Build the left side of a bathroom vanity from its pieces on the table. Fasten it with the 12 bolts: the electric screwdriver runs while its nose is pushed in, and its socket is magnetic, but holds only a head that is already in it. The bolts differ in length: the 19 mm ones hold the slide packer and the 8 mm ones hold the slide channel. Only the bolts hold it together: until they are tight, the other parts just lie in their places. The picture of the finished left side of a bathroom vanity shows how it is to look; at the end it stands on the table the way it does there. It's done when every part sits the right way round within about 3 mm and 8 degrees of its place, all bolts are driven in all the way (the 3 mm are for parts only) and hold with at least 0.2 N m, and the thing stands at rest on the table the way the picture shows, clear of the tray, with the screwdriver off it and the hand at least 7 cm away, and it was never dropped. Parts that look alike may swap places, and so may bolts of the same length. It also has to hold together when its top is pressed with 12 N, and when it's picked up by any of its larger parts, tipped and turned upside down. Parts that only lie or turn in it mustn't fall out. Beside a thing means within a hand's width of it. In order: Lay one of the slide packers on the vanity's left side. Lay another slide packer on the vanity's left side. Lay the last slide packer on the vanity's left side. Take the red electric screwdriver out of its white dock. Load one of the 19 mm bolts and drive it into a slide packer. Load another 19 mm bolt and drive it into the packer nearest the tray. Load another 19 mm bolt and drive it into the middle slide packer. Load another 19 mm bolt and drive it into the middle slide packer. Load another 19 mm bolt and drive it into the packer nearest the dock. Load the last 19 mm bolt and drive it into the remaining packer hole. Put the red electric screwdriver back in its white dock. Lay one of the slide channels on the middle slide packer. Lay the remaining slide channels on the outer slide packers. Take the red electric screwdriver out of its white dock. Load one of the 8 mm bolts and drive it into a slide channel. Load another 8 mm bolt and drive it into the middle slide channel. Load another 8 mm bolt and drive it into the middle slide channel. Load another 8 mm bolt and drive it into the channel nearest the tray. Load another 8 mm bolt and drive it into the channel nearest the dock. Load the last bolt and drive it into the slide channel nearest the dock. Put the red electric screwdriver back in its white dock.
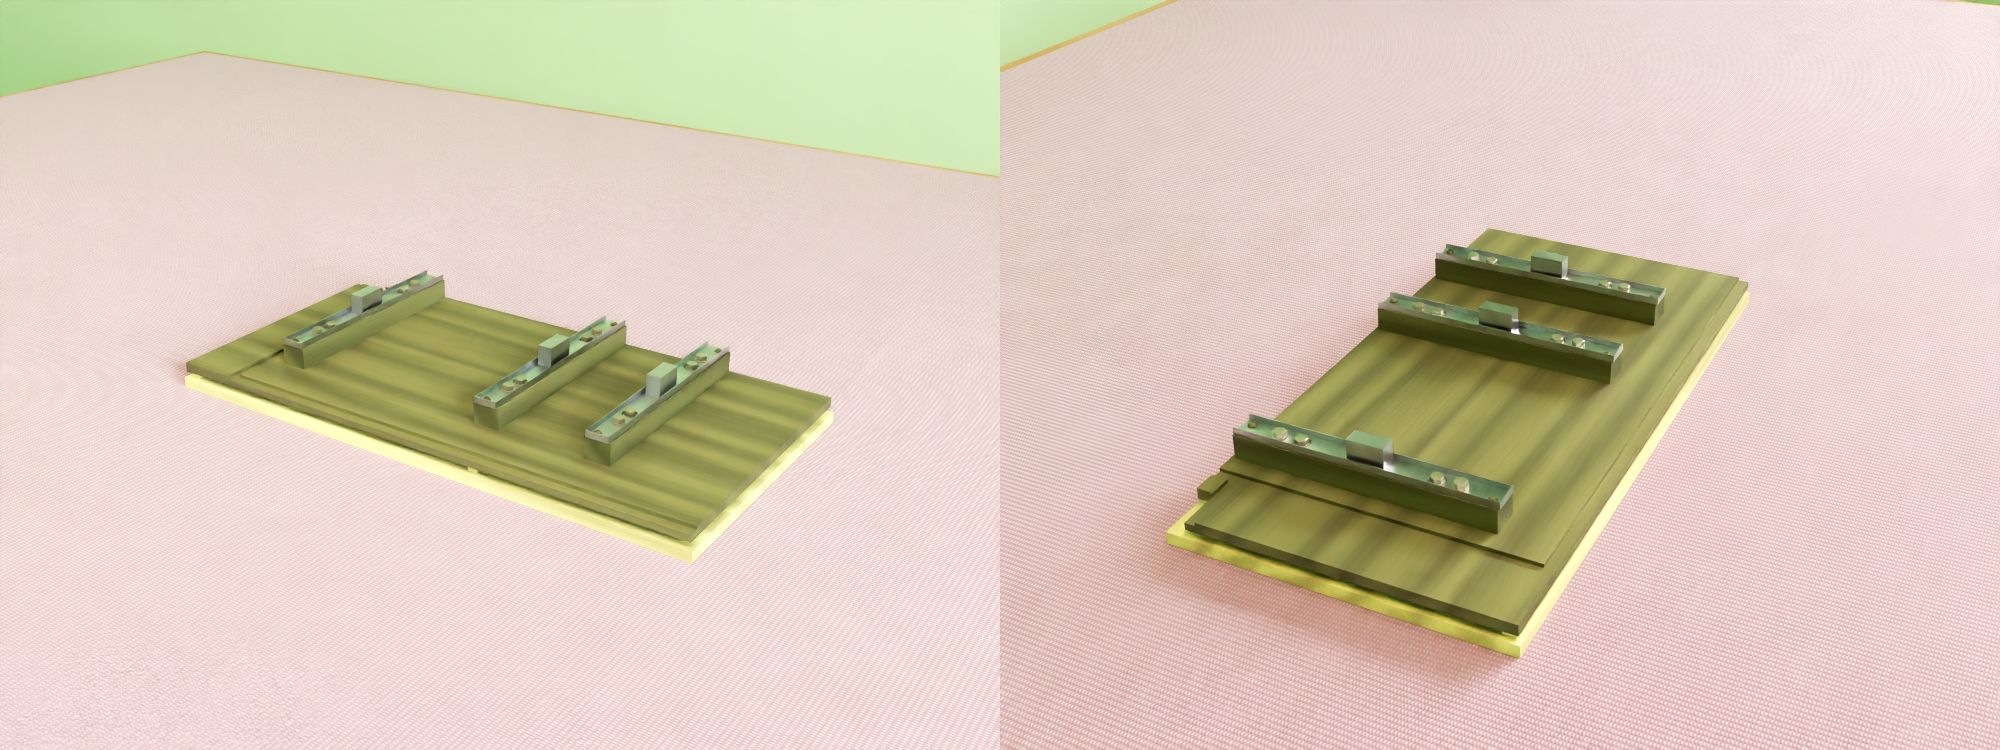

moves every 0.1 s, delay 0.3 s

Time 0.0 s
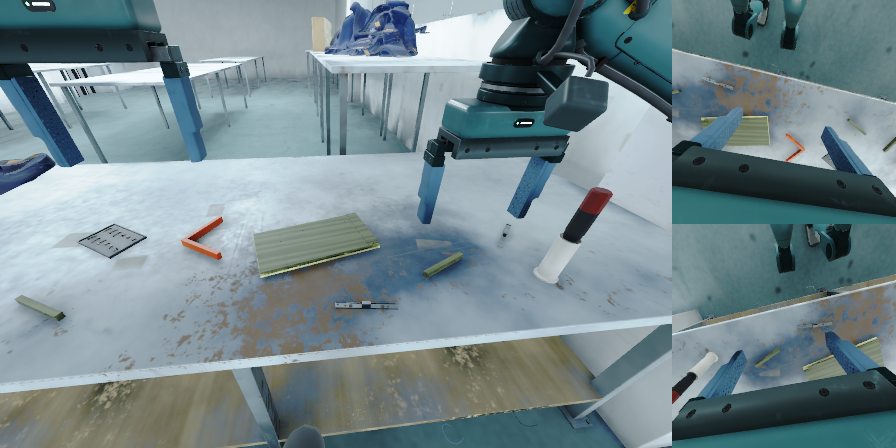C534 R542542317500600500401500490110e607521297 L451522312500600498401500489110e396501274

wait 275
R500498500 L500498500
R500492500e500492500 L500492500e500492500
R500484500e500483500 L500484500e500483500
R500477500e501476500 L500476500e499475500
R500474500e500473500 L500473500e499473500
R500473500e500472500 L500473500e499473500
R500477500e500476501 L500477500e499476501
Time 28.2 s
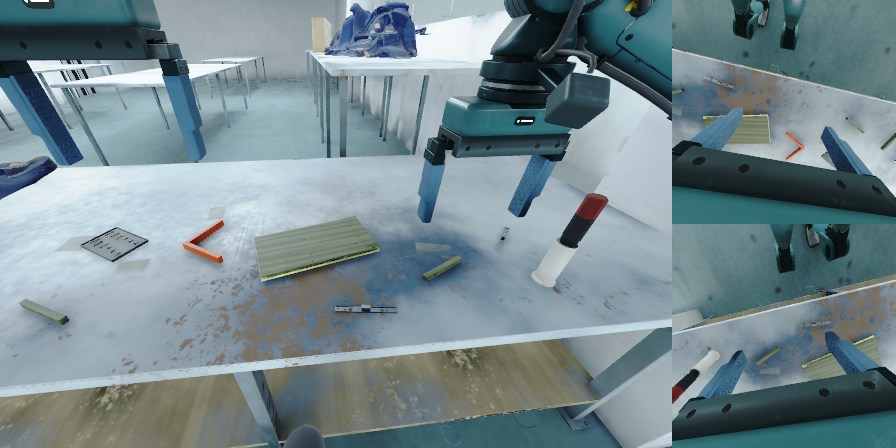C534 R542542317500600500401500489110e607522297 L451521312500600498401500489110e396502274

R500484500 L500484500e498482501
R500493500
L500499500
hold
hold
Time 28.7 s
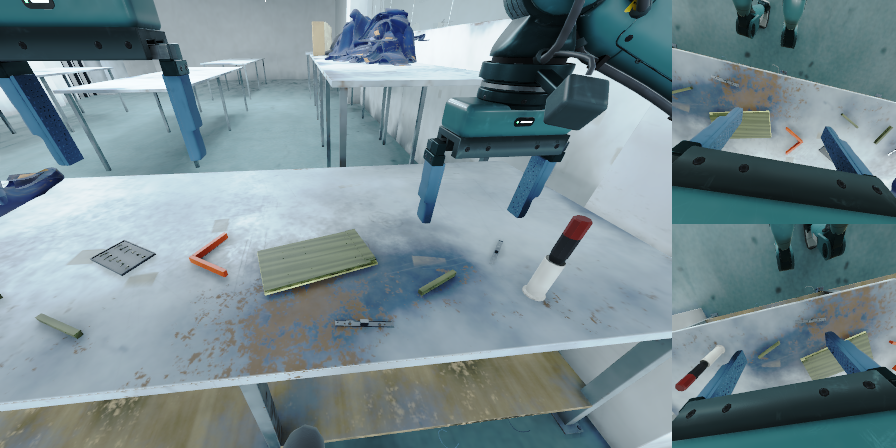C534 R542542317500600500401500489110e607521297 L451522312500600498401500489110e396502274

hold
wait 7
B501503500
B502508500
B504513500
B506518500
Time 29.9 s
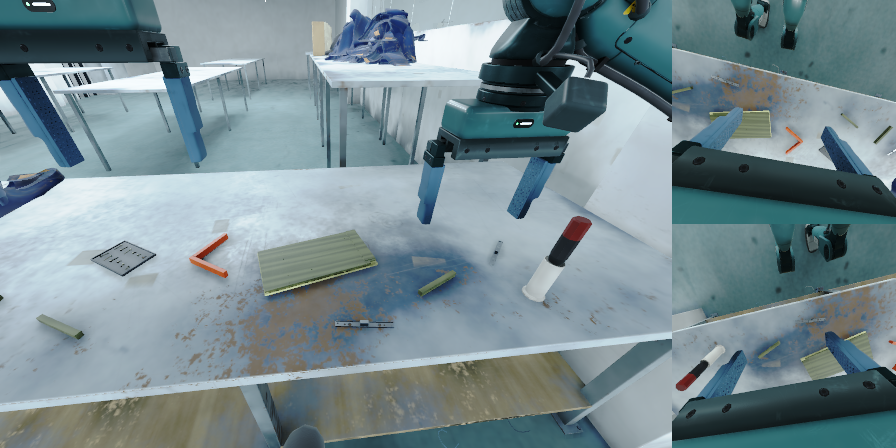C534 R542542317500600500401500490110e607520297 L451522312500600498401500489110e396501274

B507523500
B508528500
B509531500
B510533500
B511535500
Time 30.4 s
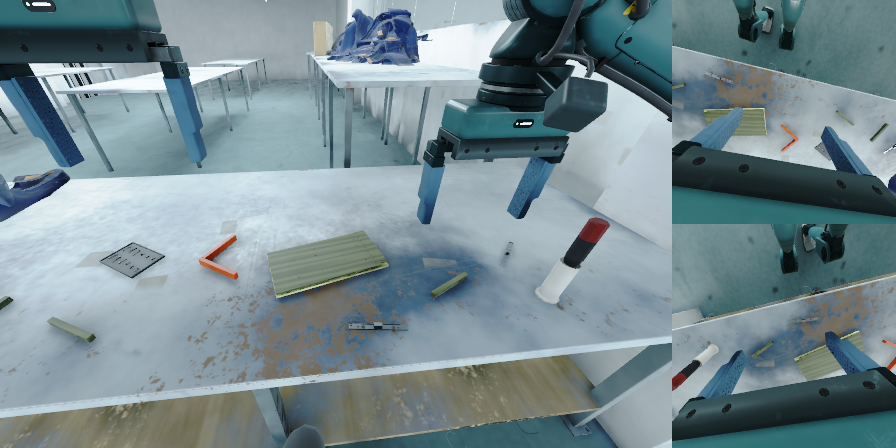C534 R542542317500600500401500489110e608520296 L451522312500600498401500489110e397501273

B512538500
B512539501
B511538501
B511537500
B511536500
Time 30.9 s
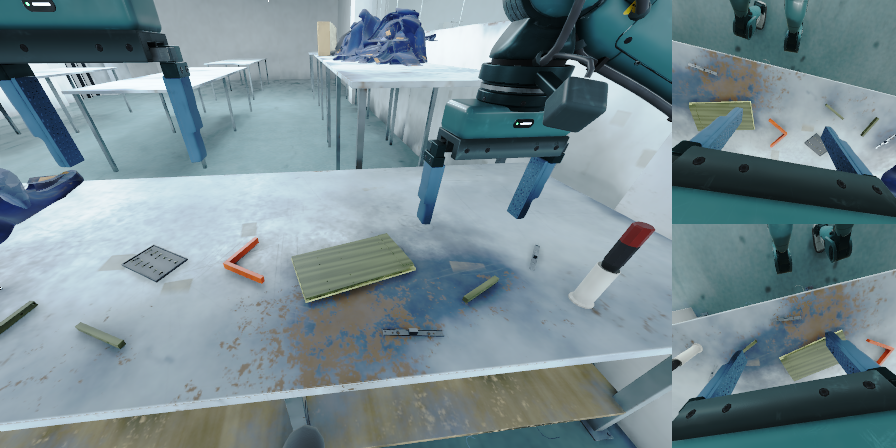C534 R542542317500600500401500490110e609520296 L451522312500600498401500489110e398501273

B511534500
B509531500
B508528500
B507524500
B506519500
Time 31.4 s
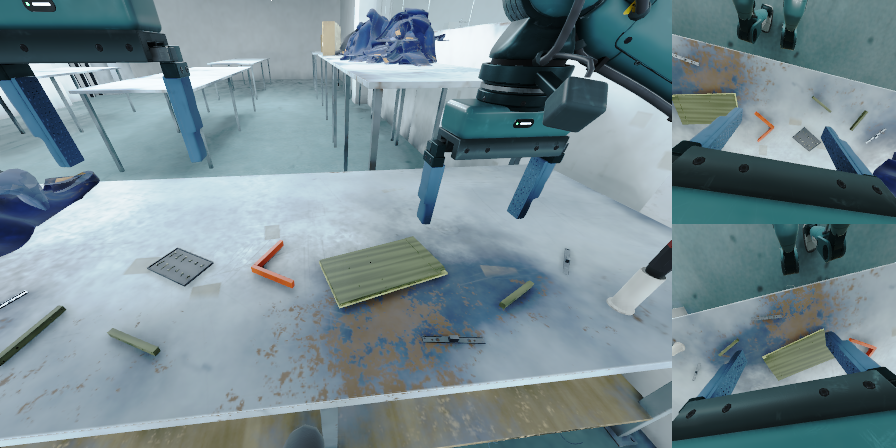C534 R542542317500600500401500490110e609520296 L451522312500600498401500489110e398501273

B504514500
B503509500
hold
hold
hold
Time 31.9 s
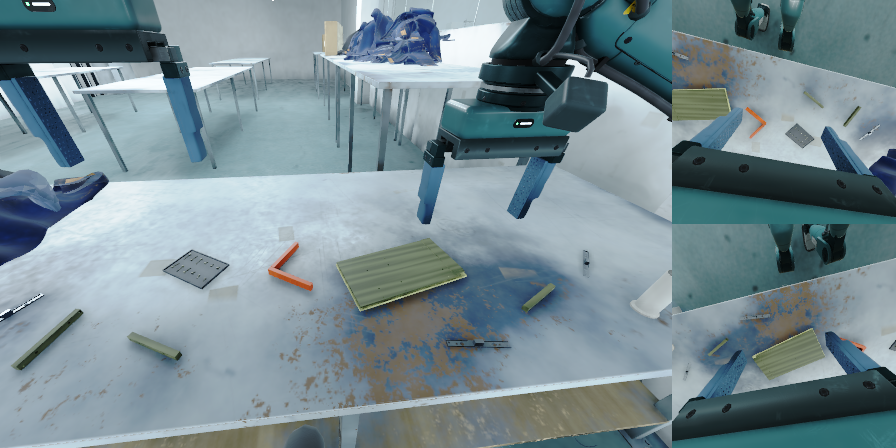C534 R542542317500600500401500490110e608520297 L451522312500600498401500489110e396501274

hold
hold
hold
hold
hold
hold
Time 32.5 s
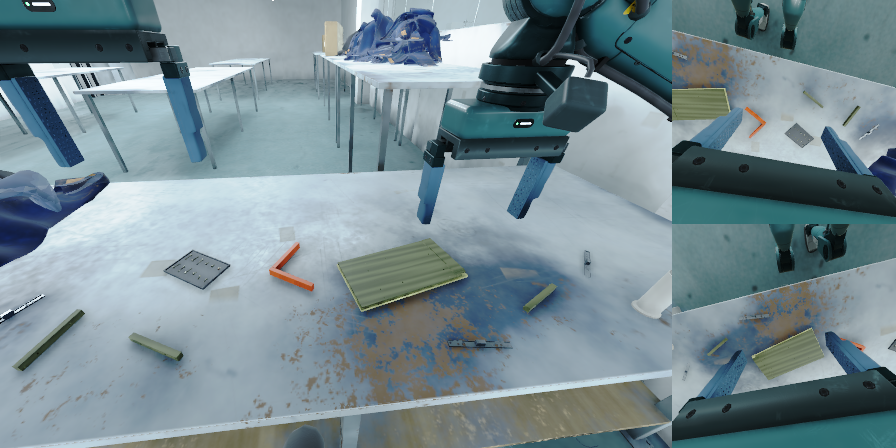C534 R542542317500600500401500489110e607520297 L451522312500600498401500489110e396501274

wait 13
L499501500500499500460
L494506501500495500460e495500494
L486512503500489500460
L476521505500480500460
L468530507500473500460
L462536507500467500460e474519482
L459538507500465500460
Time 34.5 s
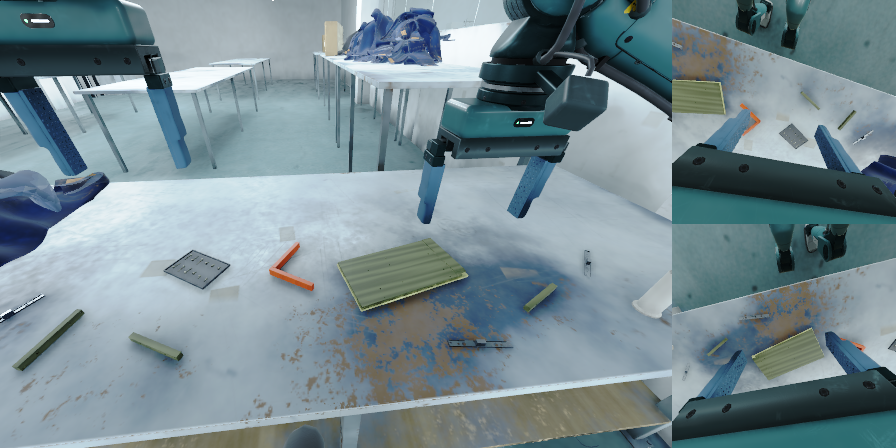C534 R542542317500600500401500490110e607520297 L447525313500600499402500478086e394502272

L458537506500464500467
L457537507500464500500
L458537507500464500500
L460538507500464500500e485518481
L460538507500464500500
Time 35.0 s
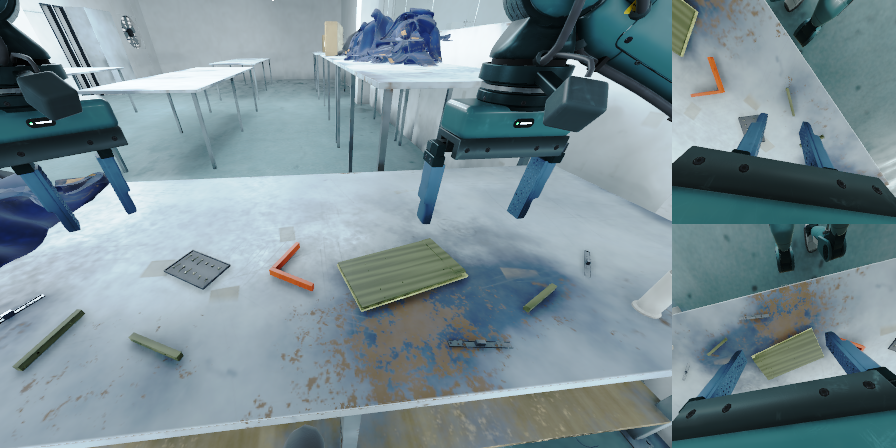C534 R542542317500600500401500489110e607520297 L427544316501600498433500426041e381512263

L458537508500464501500
L457537508500464501500
L458537508501464500500
L458537507501464500500
L458537507500464500500e495510492
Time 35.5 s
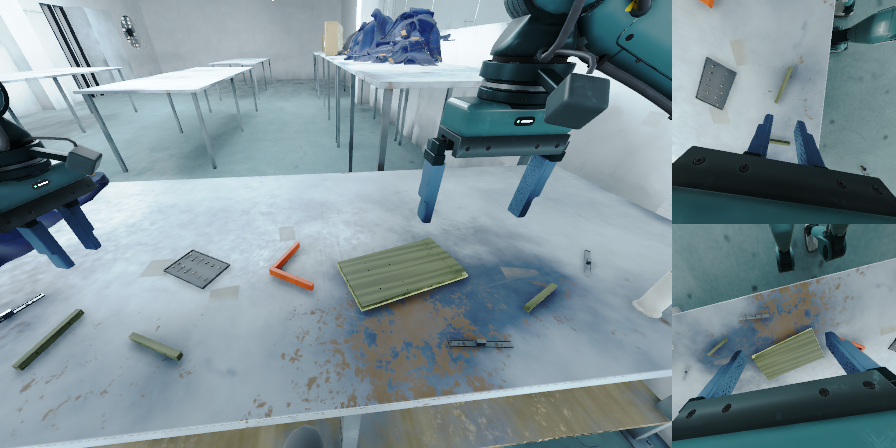C534 R542542317500600500401500490110e607520297 L405563320502600499492499400031e374522254

L457537507500464501500
L457536507500464501500
L457537507500464501500
L458538508501464500500
L459537509501464500500
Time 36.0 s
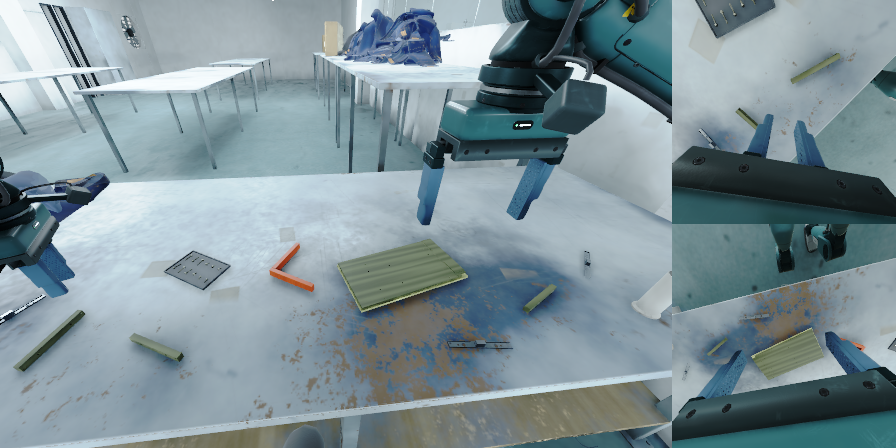C534 R542543317500600500401500489110e607521297 L382584324501600500555499416031e371530249

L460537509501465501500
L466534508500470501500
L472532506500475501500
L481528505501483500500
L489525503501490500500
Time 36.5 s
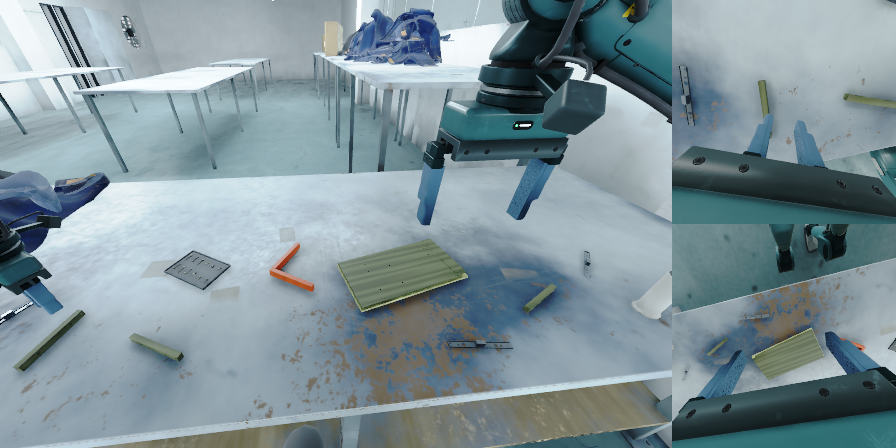C534 R542543317500600500401500490110e607521297 L361603327501600500594499467031e371535253

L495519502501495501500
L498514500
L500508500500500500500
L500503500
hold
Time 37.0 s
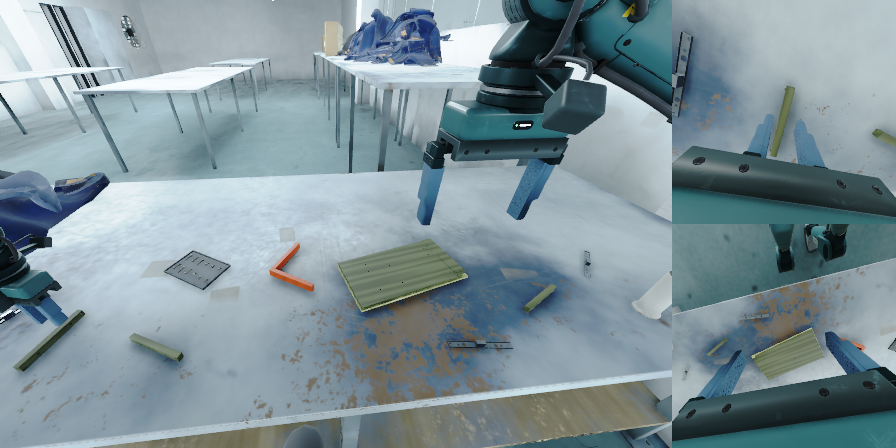C534 R542543317500600500401500490110e607521297 L353616329500600501599500490031e373541259

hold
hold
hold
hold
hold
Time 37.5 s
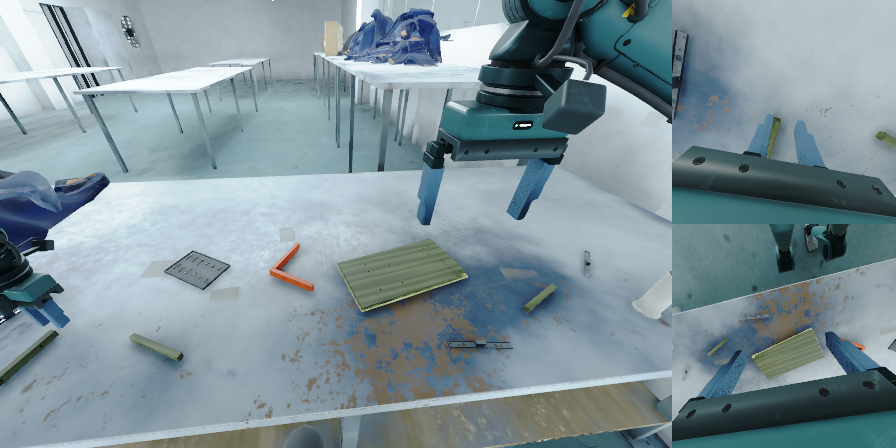C534 R542543317500600500401500490110e607521297 L353617329501600501599499489031e373541259

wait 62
L501498500e500495501
L502491501
L507484501500496500500
L519484497500488500500
L533486494500479500500
L543492491500472500500
L549497491500468500500
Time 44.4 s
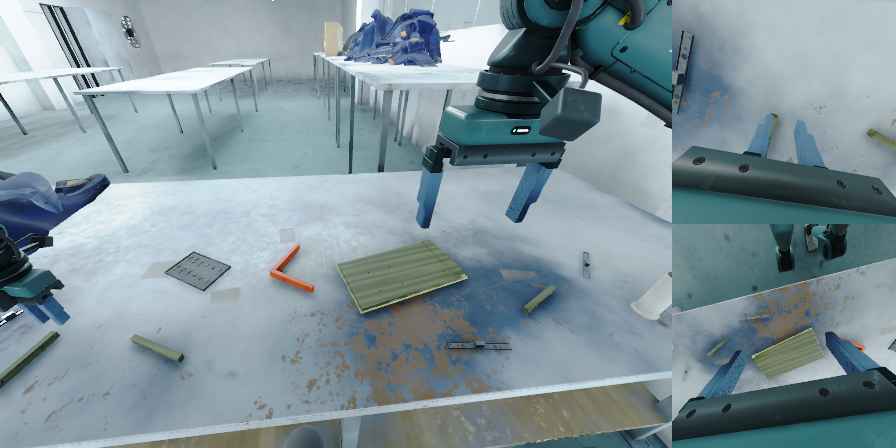C534 R542544317500600500401500490110e607521297 L355614329500600501600500494031e373540259

L552500490500466500500
L552500491500466499500
L551499491500466499500e501495501
L551499491500467499500
L551499490500467500500
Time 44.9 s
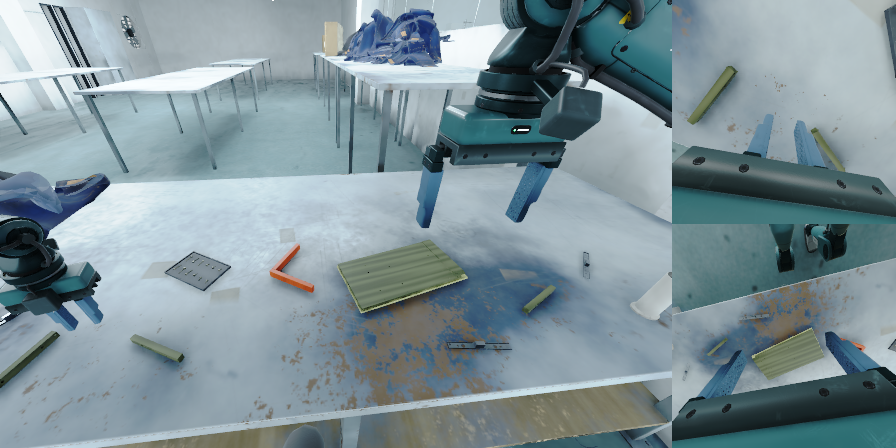C534 R542544317500600500401500490110e607521297 L379611324499600501590500545031e371537252

L549501489500468500500
L543504490500472499500
L534508493500477499500
L523513496500484499500
L513516498500491500500e504501510
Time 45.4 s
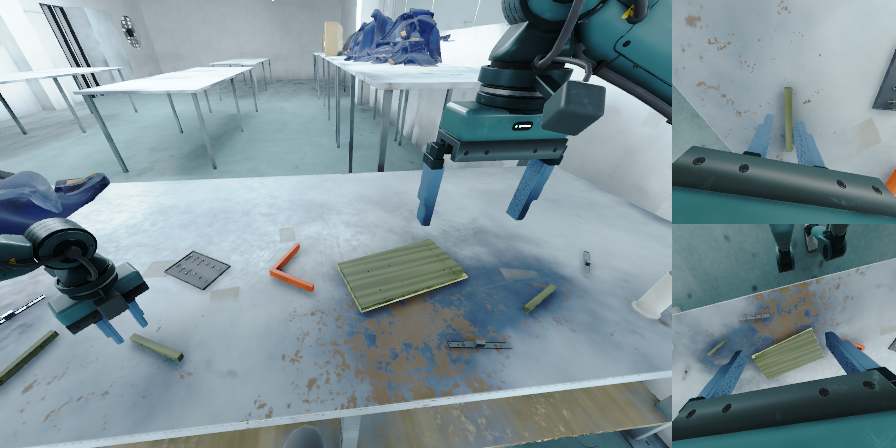C534 R542543317500600500401500490110e607521297 L405610319499600501550500586031e372535255

L506514499500496500500
L502510500
L500506500
hold
hold
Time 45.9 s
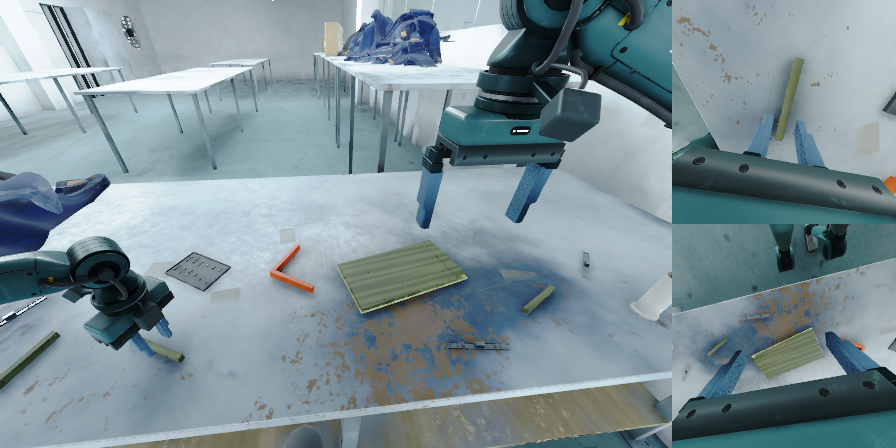C534 R542544317500600500401500489110e607521297 L414618317499600500532500595031e374537260

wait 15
L500502500
L500506500
L500510500
L500511500
L500510500
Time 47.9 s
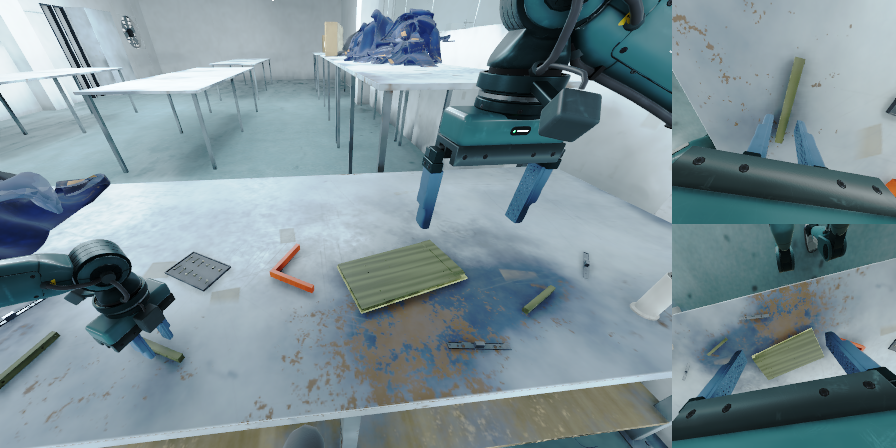C534 R542544317500600500401500489110e607521297 L414619318499600500532500595031e374537260

L500508501
L501506501
hold
L500501500
L500500500500500500470
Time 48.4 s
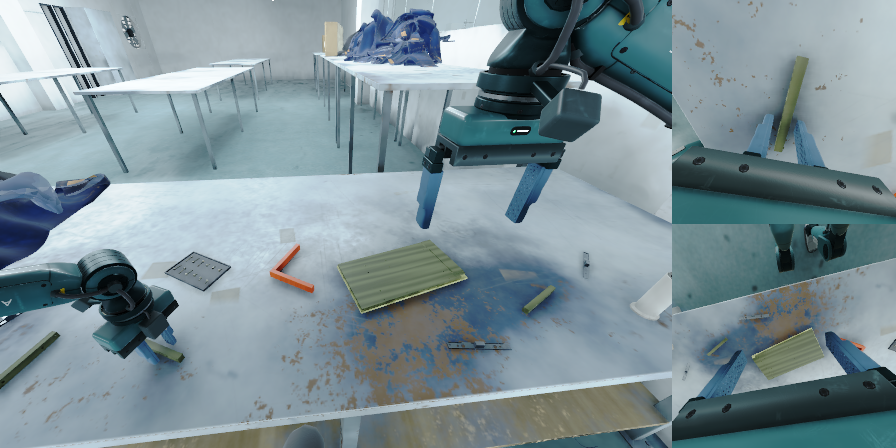C534 R542544317500600500401500490110e607521297 L414624318499600500532500595031e374539261

hold
L500500500
hold
hold
hold
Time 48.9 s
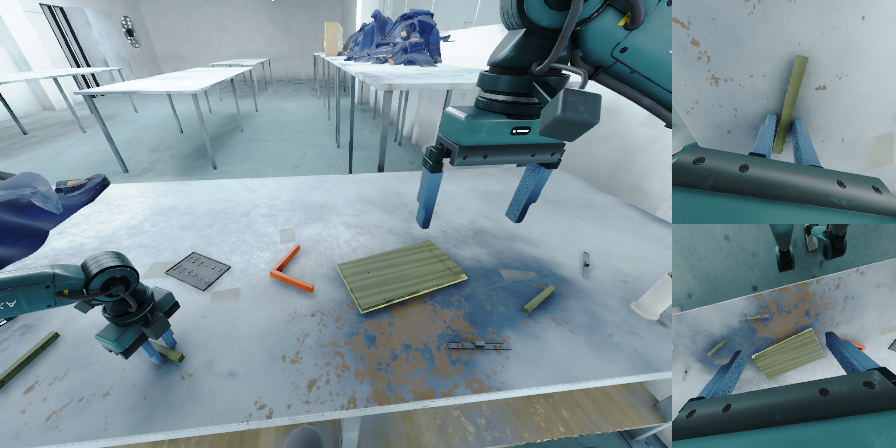C534 R542544317500600500401500489110e607521297 L414625318499600500532500595019e375540262

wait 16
R499501501500503500460 L500497500
R497504504499511501460e501492496 L500488500500500499500
R495508507497521502460e502484492 L506479502501502497500
R493511510496532503460e502480490 L519472506502506493500
R491514513495540503460 L534472509504511487500
